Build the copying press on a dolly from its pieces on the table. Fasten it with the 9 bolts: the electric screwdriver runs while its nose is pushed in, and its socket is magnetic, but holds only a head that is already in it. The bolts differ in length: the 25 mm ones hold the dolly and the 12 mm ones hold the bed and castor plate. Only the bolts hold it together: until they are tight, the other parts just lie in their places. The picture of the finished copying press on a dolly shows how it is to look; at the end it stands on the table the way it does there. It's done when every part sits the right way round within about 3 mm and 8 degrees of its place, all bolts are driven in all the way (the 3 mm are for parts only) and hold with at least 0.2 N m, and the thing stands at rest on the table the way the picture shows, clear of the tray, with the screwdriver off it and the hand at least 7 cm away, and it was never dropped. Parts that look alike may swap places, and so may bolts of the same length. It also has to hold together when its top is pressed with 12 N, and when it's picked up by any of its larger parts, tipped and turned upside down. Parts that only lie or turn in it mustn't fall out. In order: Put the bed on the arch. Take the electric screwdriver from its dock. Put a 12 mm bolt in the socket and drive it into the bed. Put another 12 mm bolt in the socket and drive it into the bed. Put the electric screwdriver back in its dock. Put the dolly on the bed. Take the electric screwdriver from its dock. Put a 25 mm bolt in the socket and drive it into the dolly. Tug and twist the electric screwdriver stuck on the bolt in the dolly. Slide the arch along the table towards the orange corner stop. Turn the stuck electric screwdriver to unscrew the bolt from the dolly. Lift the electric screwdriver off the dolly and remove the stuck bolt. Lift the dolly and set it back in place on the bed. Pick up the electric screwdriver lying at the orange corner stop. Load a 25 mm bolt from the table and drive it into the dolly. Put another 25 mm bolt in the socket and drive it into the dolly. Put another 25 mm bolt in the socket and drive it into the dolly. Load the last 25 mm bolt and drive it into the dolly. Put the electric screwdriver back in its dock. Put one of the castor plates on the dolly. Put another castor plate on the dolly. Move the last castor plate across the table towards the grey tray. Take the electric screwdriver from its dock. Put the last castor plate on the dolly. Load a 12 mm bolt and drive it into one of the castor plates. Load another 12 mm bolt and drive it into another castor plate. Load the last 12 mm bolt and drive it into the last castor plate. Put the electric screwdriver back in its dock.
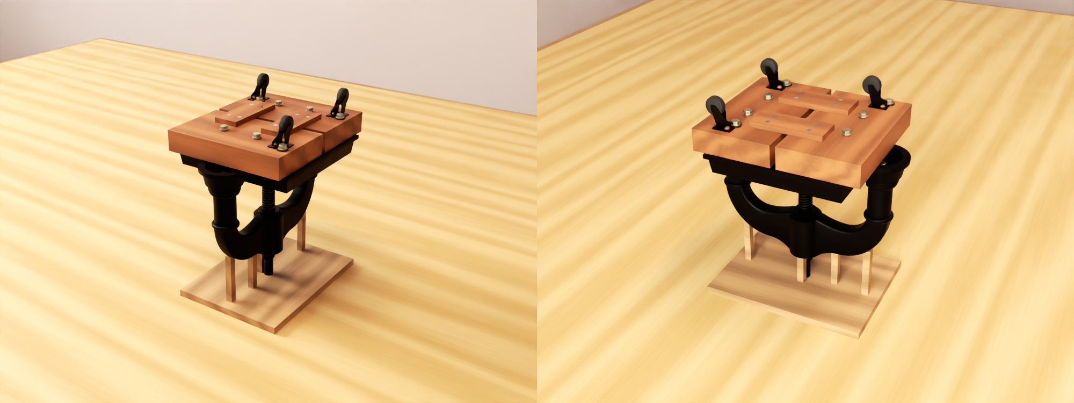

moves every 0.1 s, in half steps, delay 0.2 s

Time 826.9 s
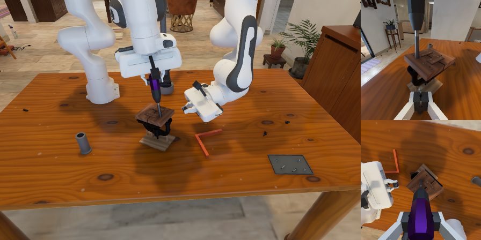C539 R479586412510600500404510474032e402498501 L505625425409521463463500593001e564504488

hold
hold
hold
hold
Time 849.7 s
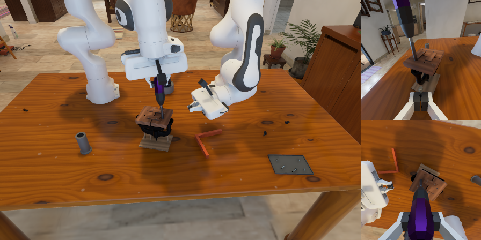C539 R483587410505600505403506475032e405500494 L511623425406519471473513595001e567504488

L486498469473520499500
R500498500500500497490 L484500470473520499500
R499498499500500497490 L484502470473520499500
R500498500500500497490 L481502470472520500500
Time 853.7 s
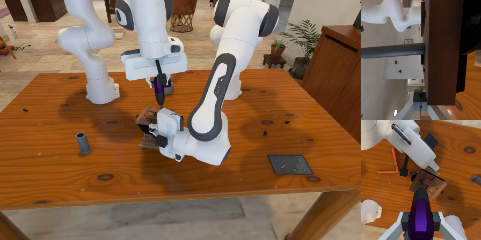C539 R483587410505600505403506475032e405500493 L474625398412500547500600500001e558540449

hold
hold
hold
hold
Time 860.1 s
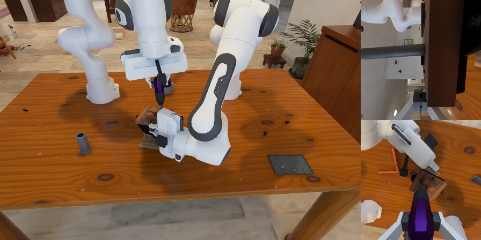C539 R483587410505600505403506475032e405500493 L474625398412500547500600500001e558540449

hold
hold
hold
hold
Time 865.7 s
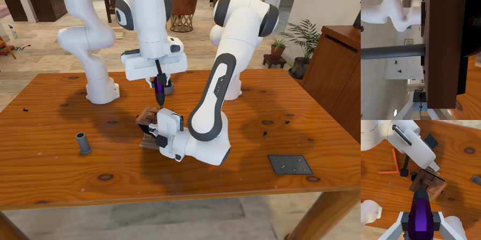C539 R483587410505600504403506475032e405500494 L474625398412500547500600500001e558540449

hold
hold
hold
hold
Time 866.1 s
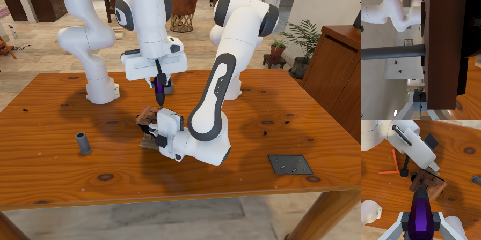C539 R483587410505600504403506475032e405500494 L474625398412500547500600500001e558540449

hold
hold
hold
hold
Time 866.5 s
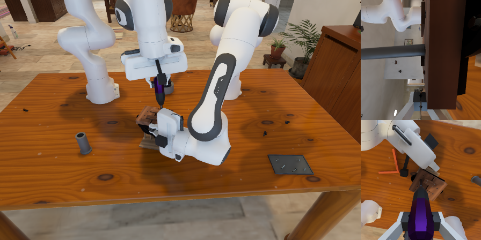C539 R483587410505600504403506475032e405500494 L474625398412500547500600500001e558540449

hold
hold
hold
hold
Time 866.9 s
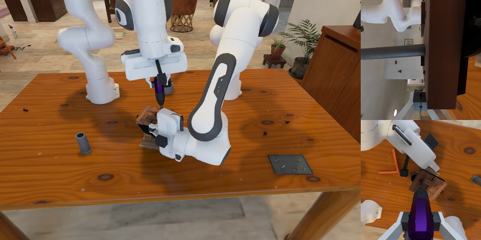C539 R483587410505600504403506475032e405500494 L474625398412500547500600500001e558540449

hold
hold
hold
hold
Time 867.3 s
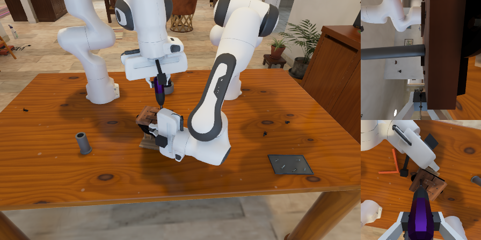C539 R483587410505600504403506475032e405500494 L474625398412500547500600500001e558540449

hold
hold
hold
hold
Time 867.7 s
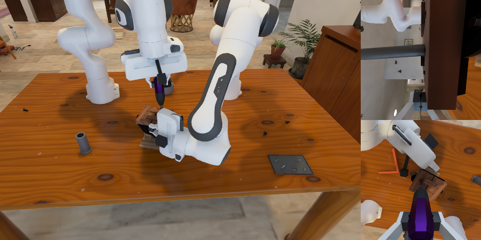C539 R483587410506600504404506475032e405500494 L474625398412500547500600500001e558540449

hold
hold
hold
hold
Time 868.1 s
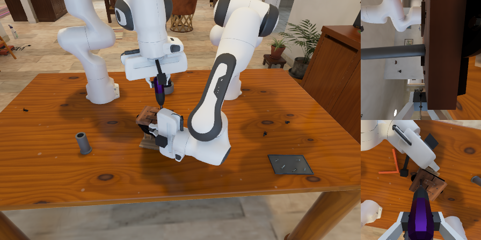C539 R483587410506600504403507475032e405500494 L474625398412500547500600500001e558540449

hold
hold
hold
hold
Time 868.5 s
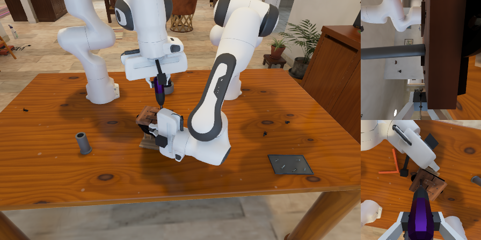C539 R483587410506600504404507475032e405500494 L474625398412500547500600500001e558540449

hold
hold
hold
hold
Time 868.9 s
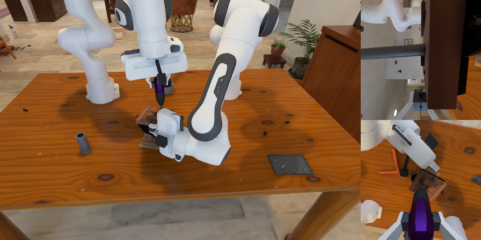C539 R483587410506600504403507475032e405500494 L474625398412500547500600500001e558540449

hold
hold
hold
hold
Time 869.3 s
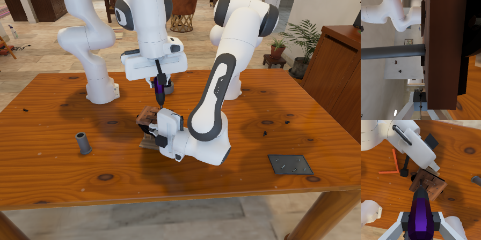C539 R483587410506600504404507475032e405500494 L474625398412500547500600500001e558540449

hold
hold
hold
hold
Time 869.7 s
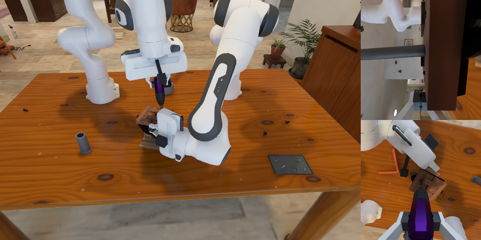C539 R483587410506600504403507475032e405500494 L474625398412500547500600500001e558540449

hold
hold
hold
hold
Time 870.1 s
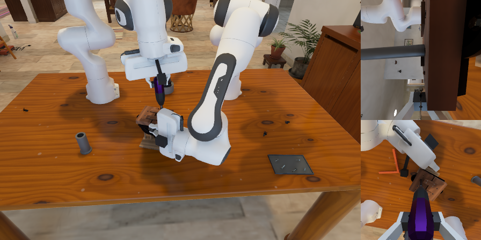C539 R483587410506600504403507475032e405500494 L474625398412500547500600500001e558540449

hold
hold
hold
hold
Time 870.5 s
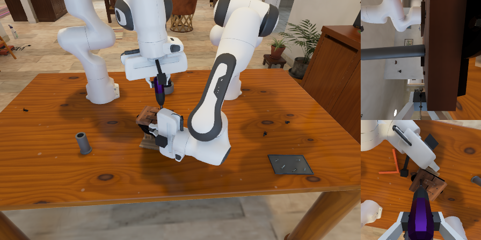C539 R483587410506600504403507475032e405500494 L474625398412500547500600500001e558540449

hold
hold
hold
hold
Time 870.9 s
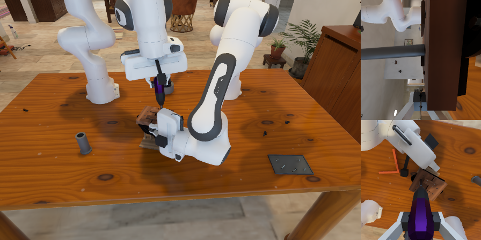C539 R483587410506600504403507475032e405500494 L474625398412500547500600500001e558540449

hold
hold
hold
hold
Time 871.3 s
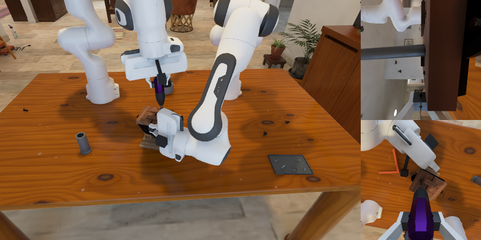C539 R483587410506600504403507475032e405500494 L474625398412500547500600500001e558540449

hold
hold
hold
hold
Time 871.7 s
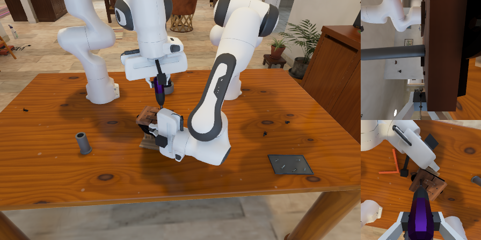C539 R483587410506600504403507475032e405500494 L474625398412500547500600500001e558540449

hold
hold
hold
hold
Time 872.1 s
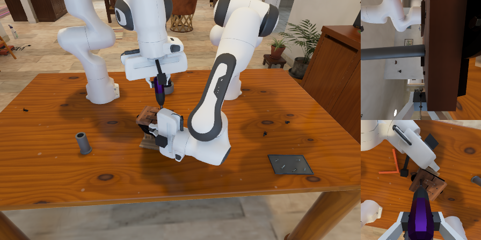C539 R483587410506600504403507475032e405500494 L474625398412500547500600500001e558540449

hold
hold
hold
hold
